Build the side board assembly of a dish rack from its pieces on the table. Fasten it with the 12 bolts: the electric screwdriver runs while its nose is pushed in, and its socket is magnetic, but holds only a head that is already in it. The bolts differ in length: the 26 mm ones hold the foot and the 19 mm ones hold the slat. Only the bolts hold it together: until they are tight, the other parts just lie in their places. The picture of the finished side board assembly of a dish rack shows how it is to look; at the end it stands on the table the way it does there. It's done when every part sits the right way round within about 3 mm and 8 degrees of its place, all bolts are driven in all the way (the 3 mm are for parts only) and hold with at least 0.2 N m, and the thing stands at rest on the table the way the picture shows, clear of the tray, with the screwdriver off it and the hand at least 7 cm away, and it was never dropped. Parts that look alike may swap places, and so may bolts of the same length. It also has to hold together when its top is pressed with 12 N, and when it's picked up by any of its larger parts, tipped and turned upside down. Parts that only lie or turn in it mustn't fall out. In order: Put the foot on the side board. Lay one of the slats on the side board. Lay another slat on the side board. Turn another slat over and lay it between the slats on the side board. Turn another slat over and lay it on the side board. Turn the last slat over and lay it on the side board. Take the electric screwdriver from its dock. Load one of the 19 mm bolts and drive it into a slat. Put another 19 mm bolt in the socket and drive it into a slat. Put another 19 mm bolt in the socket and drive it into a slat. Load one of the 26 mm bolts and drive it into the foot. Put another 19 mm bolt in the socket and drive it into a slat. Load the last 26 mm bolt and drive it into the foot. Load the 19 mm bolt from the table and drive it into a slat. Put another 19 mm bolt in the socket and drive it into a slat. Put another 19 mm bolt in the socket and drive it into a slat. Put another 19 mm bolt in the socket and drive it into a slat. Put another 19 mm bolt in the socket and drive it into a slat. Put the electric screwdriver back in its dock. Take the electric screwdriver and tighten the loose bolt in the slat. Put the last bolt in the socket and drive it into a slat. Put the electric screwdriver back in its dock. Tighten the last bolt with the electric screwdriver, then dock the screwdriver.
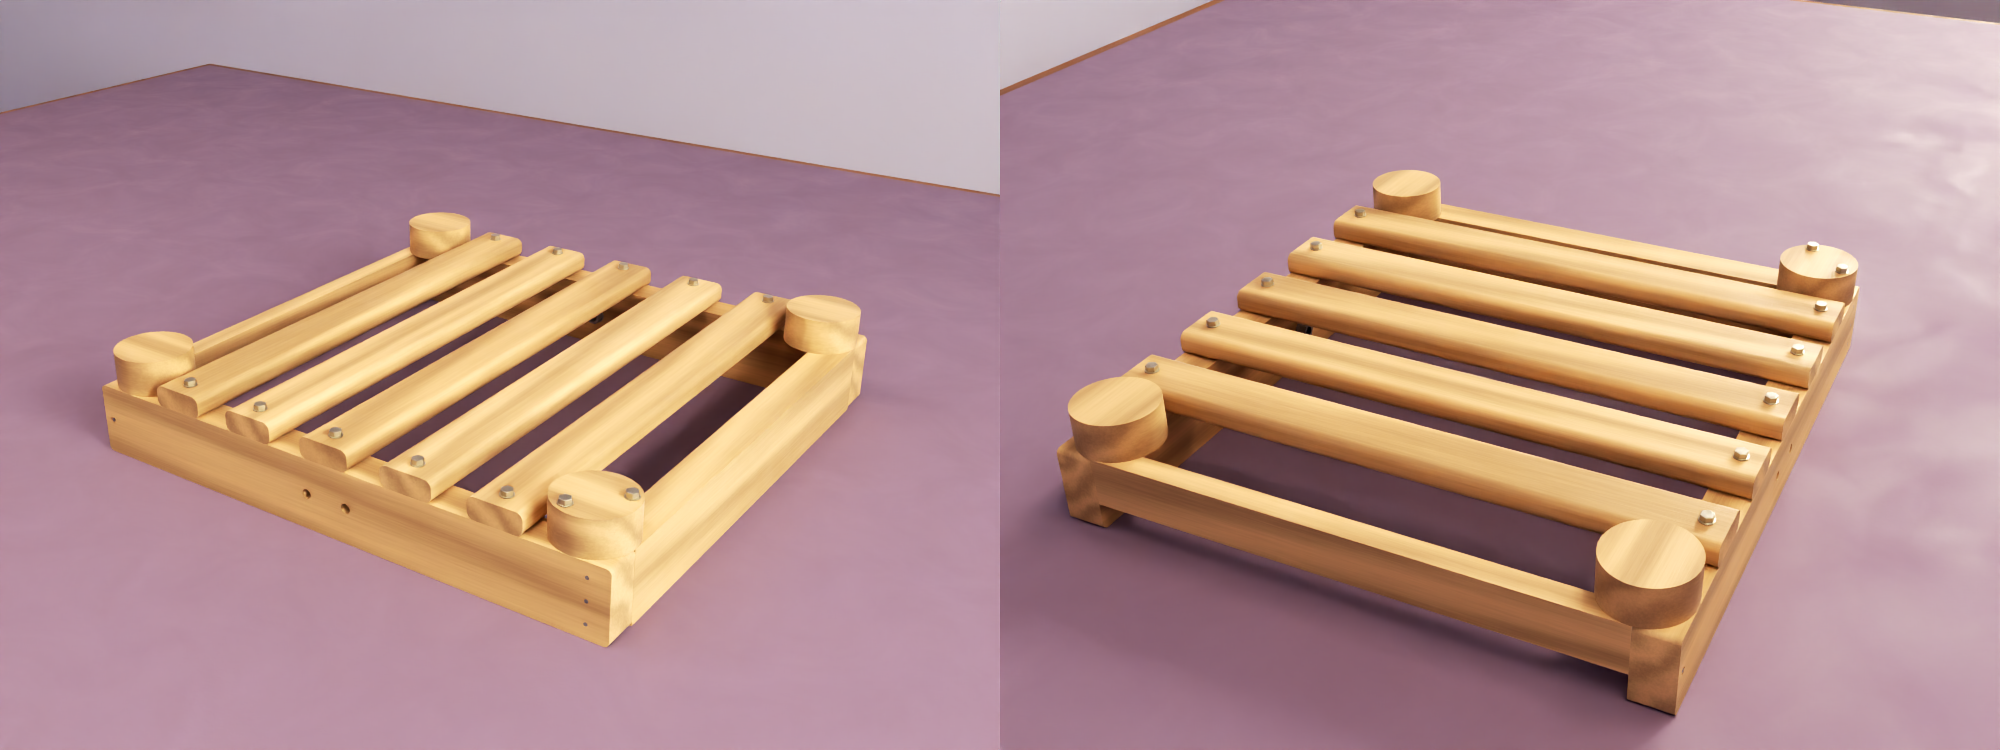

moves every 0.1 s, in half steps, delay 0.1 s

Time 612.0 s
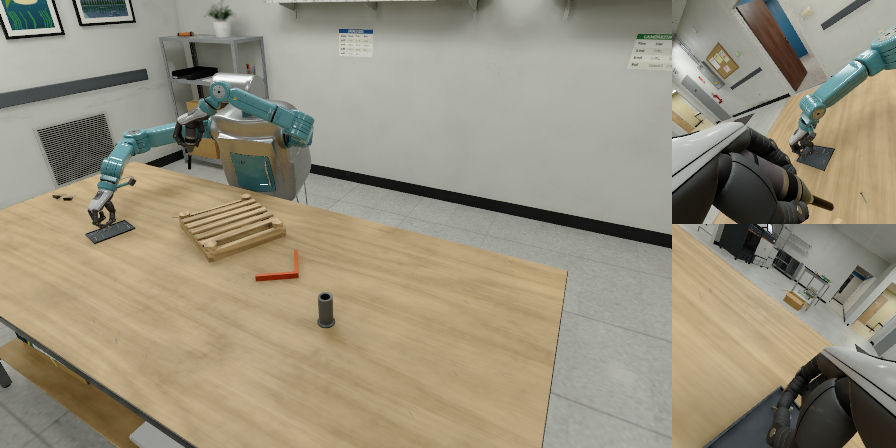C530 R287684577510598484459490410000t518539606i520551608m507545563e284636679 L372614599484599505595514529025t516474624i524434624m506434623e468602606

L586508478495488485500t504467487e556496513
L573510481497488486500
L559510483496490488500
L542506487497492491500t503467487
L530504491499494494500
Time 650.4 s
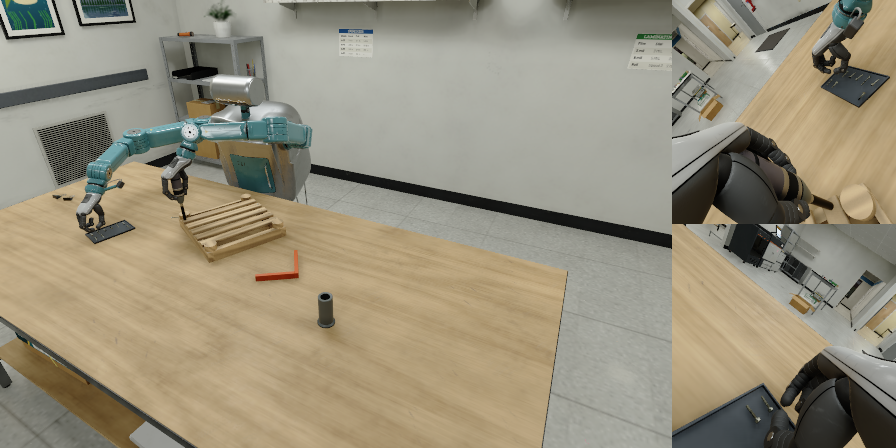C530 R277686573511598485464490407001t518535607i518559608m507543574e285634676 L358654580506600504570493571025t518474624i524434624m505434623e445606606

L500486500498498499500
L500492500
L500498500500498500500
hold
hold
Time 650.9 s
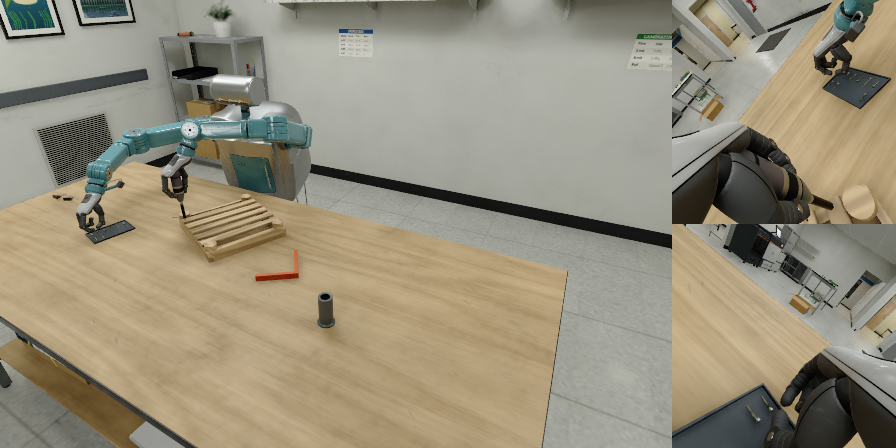C530 R277686573511598485464490407001t518535607i518559608m507543574e285634676 L358652580506600503570493571025t517474624i524434624m505434623e445605606

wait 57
Lm500513494
hold
hold
hold
R503502499
R508504498500502500500
R515510495e505496496
R520514494500502500500 L500498500
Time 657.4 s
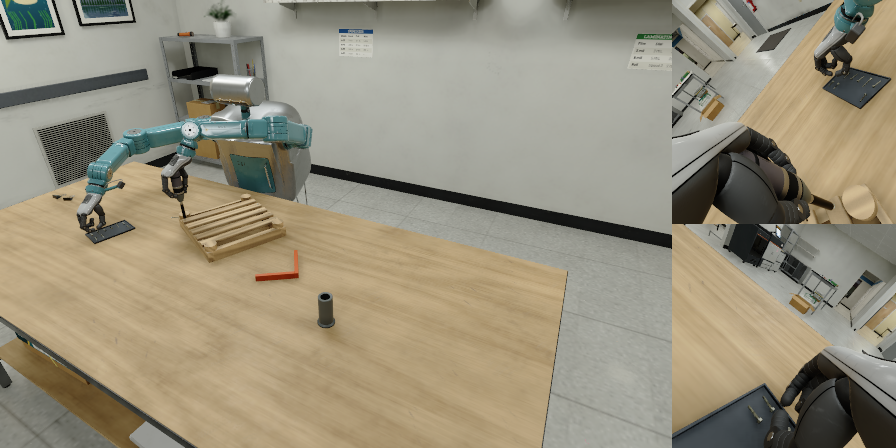C530 R278686573511598485463490407001t518535607i518559608m507543574e285634675 L358652580506600503570493571025t517474624i524434624m505434623e445605606

R523516494498504499500
R517520497 Li498514495
R509518497500502500500
R506516499
R502514501
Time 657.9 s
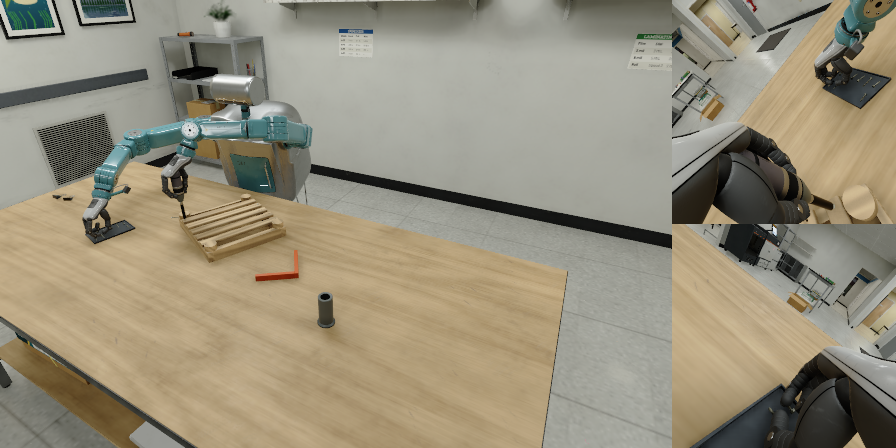C530 R283691572511598484461490408001t518535607i518559608m507543574e286635674 L358652580506600503570493571025t517474624i524434624m505434623e445605606

R499512502
R500508500
R500506500
Rt499500500
hold
Rt499499501
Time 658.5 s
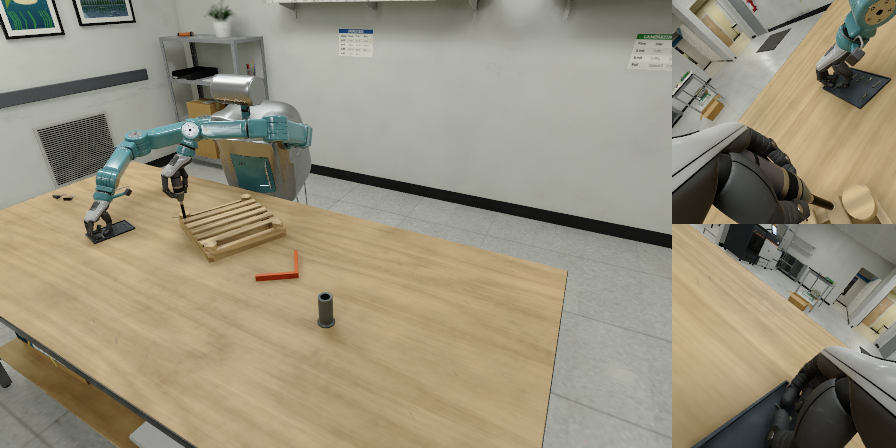C530 R283693572511598484461490408000t518536605i518559608m507543574e287636674 L358652580506600503570493571025t517474624i524434624m505434623e445605606

hold
hold
hold
Rt500498502
hold
hold
hold
Rt499498502
hold
hold
hold
hold
hold
hold
hold
Rt500497502
hold
hold
hold
hold
Rt499497502
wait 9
Lt501467486
hold
hold
Rt500497501
hold
hold
hold
hold
hold
hold
Rt499498501
Ri500499500
R499504502t500503501i501495500
hold
R499504502t500503501i500495500
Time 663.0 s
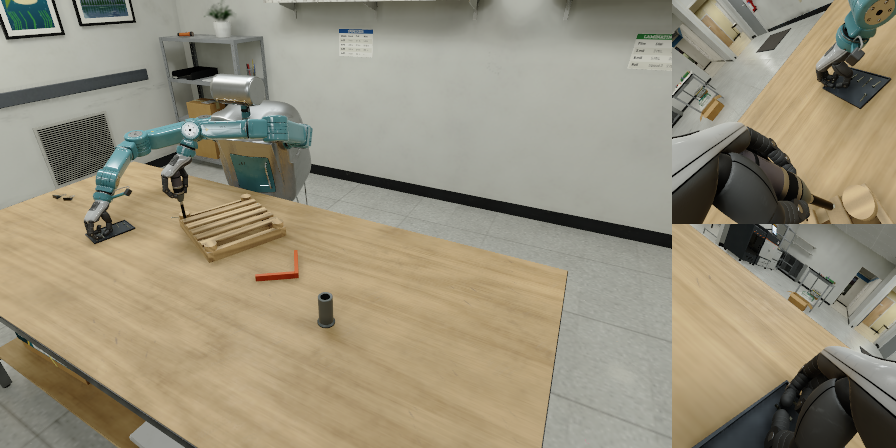C530 R283693572511598484461490408000t518537606i519556608m507543574e287636674 L358652580506600503570493571025t517474623i524434624m505434623e445605606

Ri500496500
Rt500501501
Rt500503501
Rt500500499i500499499
Rt500501498i501497498m500500498 Lm501514493
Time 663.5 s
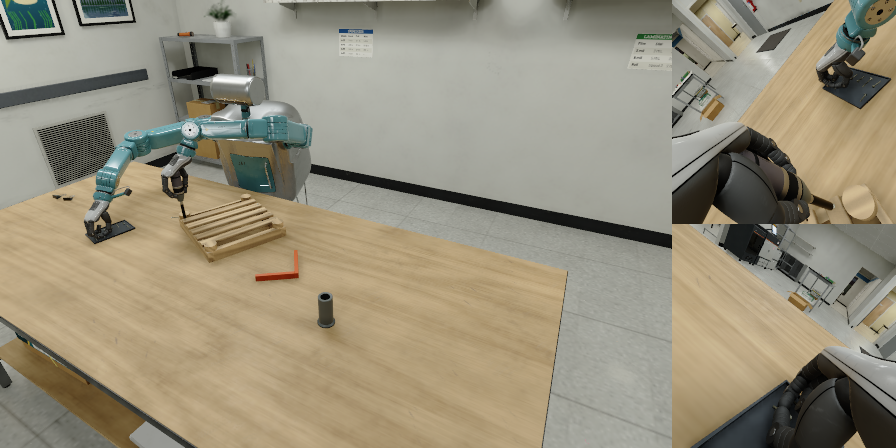C530 R283693572511598484461490408000t518540607i519552608m507543574e286636674 L358652580506600503570493571025t517474623i524434624m505434623e445605606

Rt500501498i501496498m500500497
Rt500503499i501496498m500500497
Rt500504499m500500497
Ri500496498m500500497
Rm500500497
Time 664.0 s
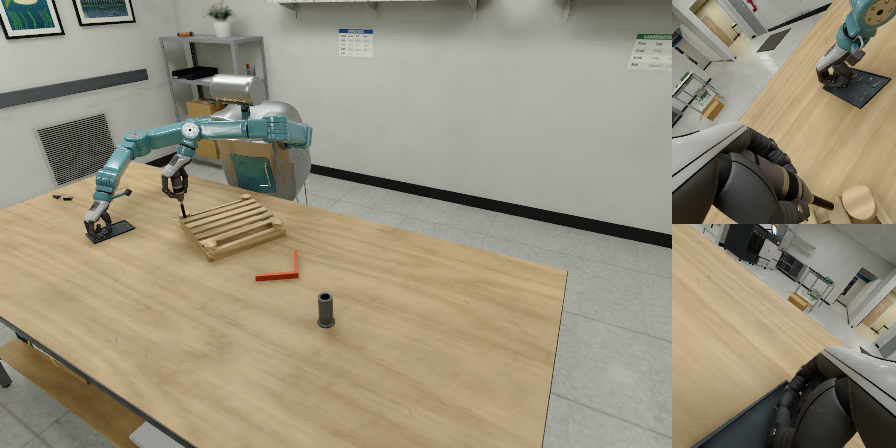C530 R283693572511598484461490408000t518539606i520552608m507543570e287636674 L358652580506600503570493571025t517474623i524434624m506434623e445605606

R499506502m500500497
Rm500500497
Rm500500497
R499504502m500500497
R499498502m500501498 Lt502467486
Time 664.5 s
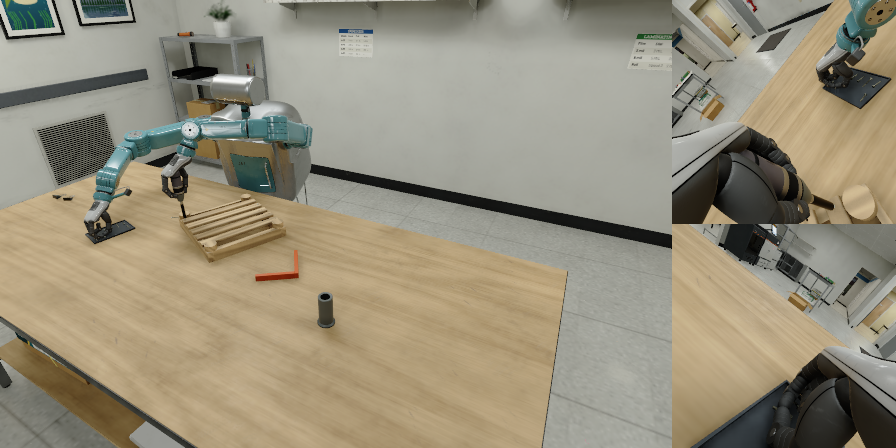C530 R283693572511598484461490408000t518539606i519552608m507544565e286636674 L358652580506600503570493571025t517474623i524434624m506434623e445605606

R499490502m500501498
R500484500
R500478500t501504498m500501499
R500478500
R500484500
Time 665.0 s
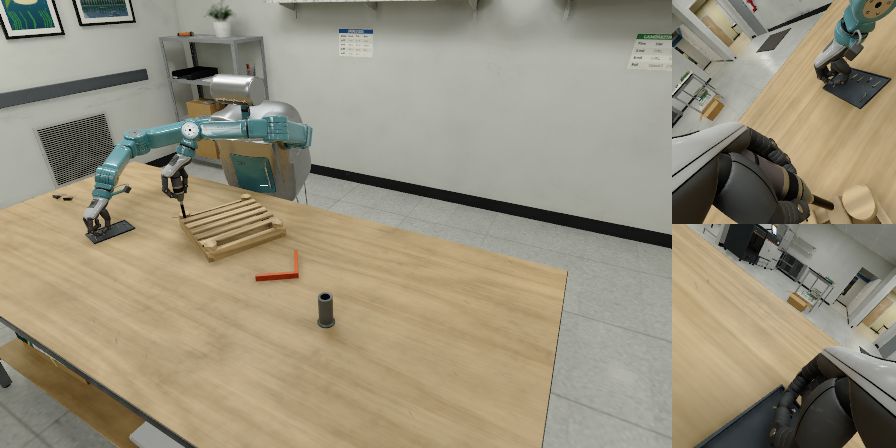C530 R283689572511598485461490408000t518539606i519552608m507545563e286635674 L358652580506600503570493571025t517474623i524434624m506434623e445605606

hold
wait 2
Lm499514493
Lt503467486
hold
hold
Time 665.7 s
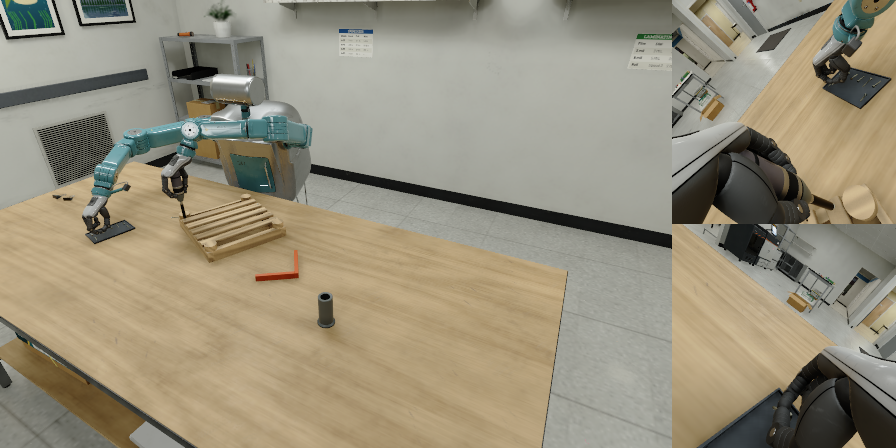C530 R283688572511598485461490408000t518539606i519552608m507545562e286634674 L358652580506600503570493571025t518474623i524434624m506434623e445605606

hold
R501496503 L500494500
R501494503499500502500 L499486502
R504490505498496503500 L499474502
R506488509496492502500 L499466502
R510486511496486502500 L500462500
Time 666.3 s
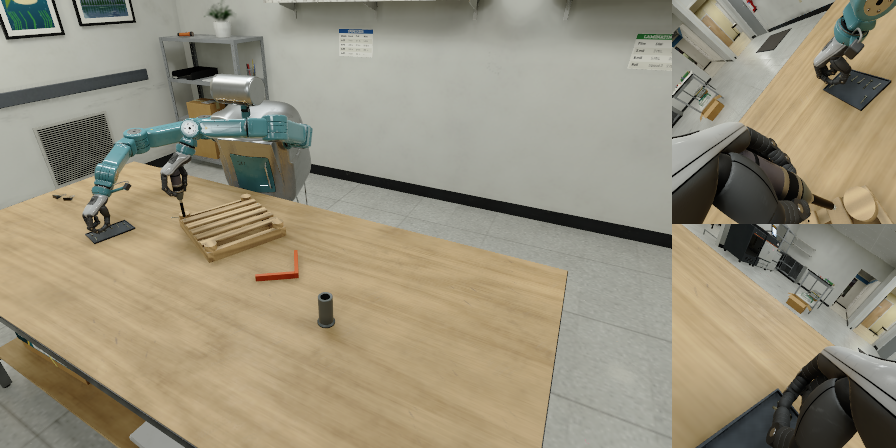C530 R283687573510598484462489408000t518539606i519552608m507545562e285633675 L358650580506600503570493572025t518474624i524434624m506434623e445604607

R512484515495484504500 L500460500
R517484521494480506500e484490528 L502462501e496480509
R520484525493474507500 L501466503
R522480529492470509500 L500474500
R524478533491468511500 L500486500
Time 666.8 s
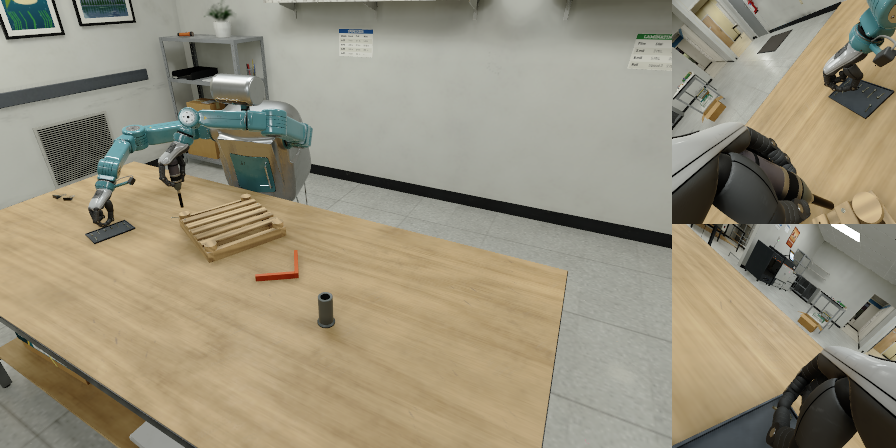C530 R287683577508598480479482404000t518539606i519552608m507545562e282632682 L358640581506600503570493572025t518474624i524434624m506434623e444600609

R528474537490462512500 L500492500
R532474542490458512500
R534474546488454514500 Lt502467487
R535476549486450517500
R537478553485448519500 Li498514496
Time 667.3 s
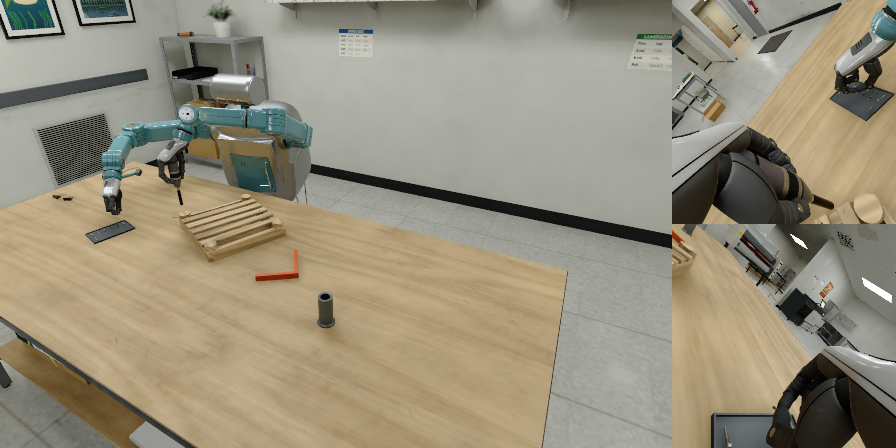C530 R294676587505596473516472405000t518539606i519552608m507545562e276632694 L358638581506600503570493571025t518474624i524434624m506434623e444599609

R541480558487446520500e490502544
R544482557487446523500
R542482556487446523500
R541486558489446524500
R543486559490446527500
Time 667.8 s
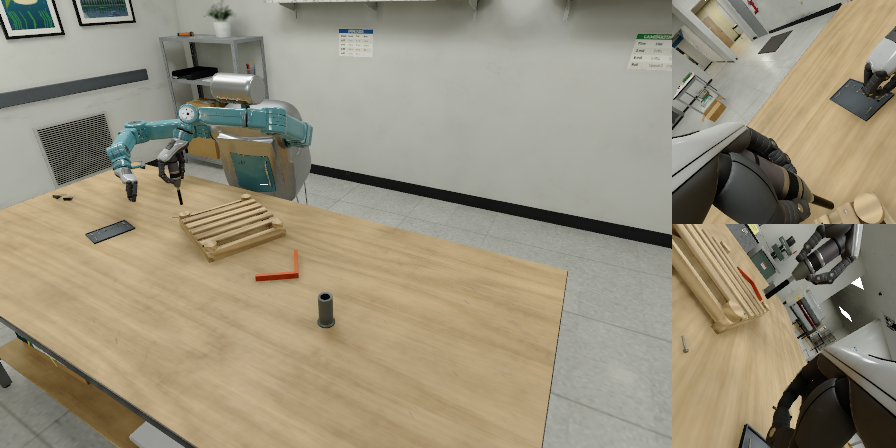C530 R305670601501592462563470429000t518539606i519552608m507545562e274633705 L358638581506600503570493571025t518474624i524434624m506434623e444599609

R544486560489446528500
R543488559489446528500
R539492557491450528500
R538492556492454526500
R536492550492458526500
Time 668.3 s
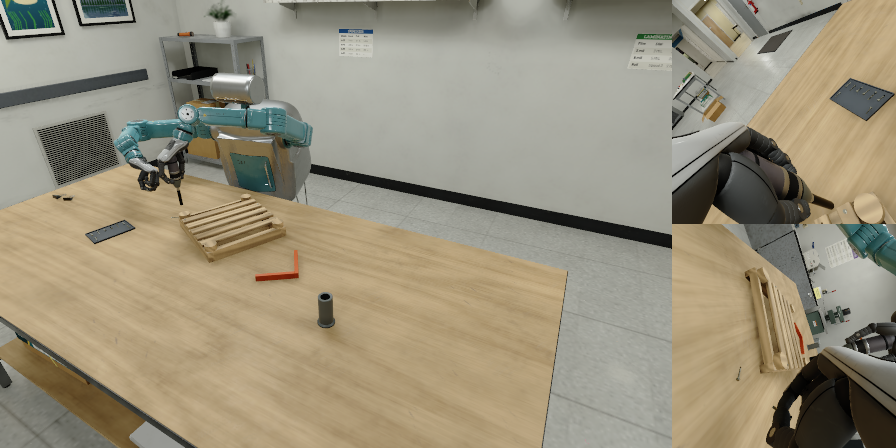C530 R315667616498587451594485470000t518539606i519552608m507545562e273633712 L358639580506600503570493571025t518474624i524434624m506434623e444599609

R534494546494460524500e498488506
R529496540493464522500 L497496501502500501500
R525496535494470520500 L495494504506502502500
R522496531495474518500 L488488514513502506500
R520496528497478515500 L482488524520504510500
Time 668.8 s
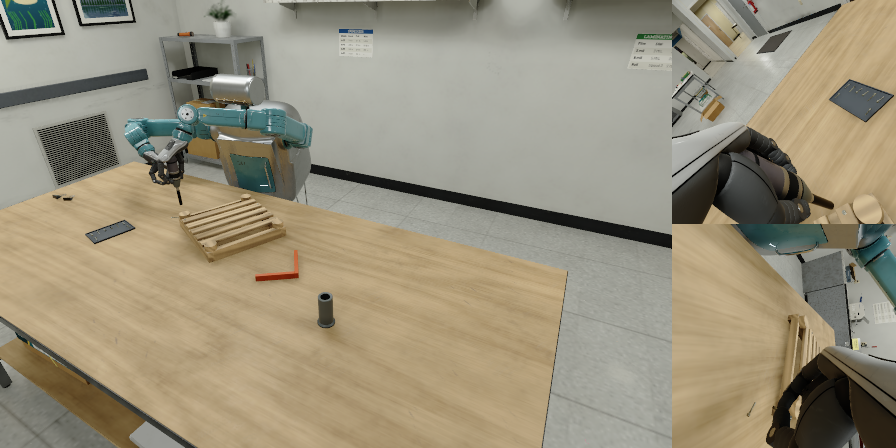C530 R324665628497583444600506504000t518539606i519552608m507545562e273631715 L358638581506600505570492571025t518474624i524434624m506434623e443599609

R517498521497482512500 L475488531529506514500
R513498516496484509500 L470488542536506519500
R510498514497488508500 L464490551542508523500
R508500510498492506500 L460492557547508526500e490534489
R506500506t501504497 L460498557546508525500
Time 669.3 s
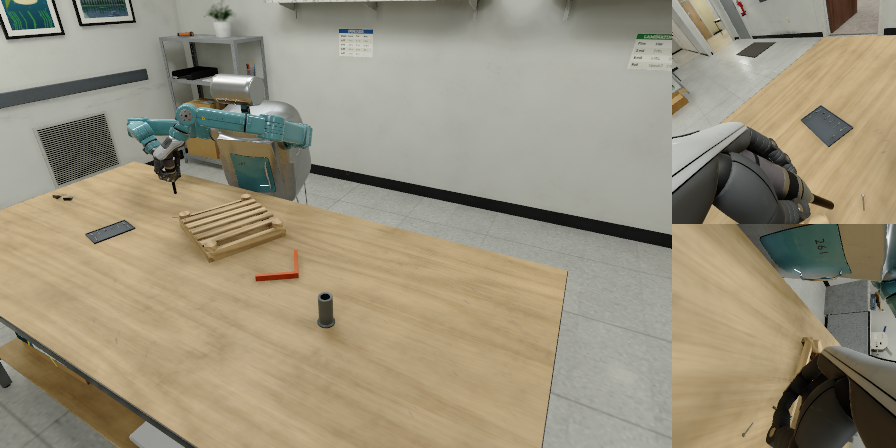C530 R328664633497581441597518519000t518539606i519552608m507545562e273630715 L350635591493594533575484564025t518474624i524434624m506434623e441605607

L466504556542506523500t501467487
L470512550534506517500
L474512543526504515500
L480512535517502511500
R500500500 L485512526510502507500
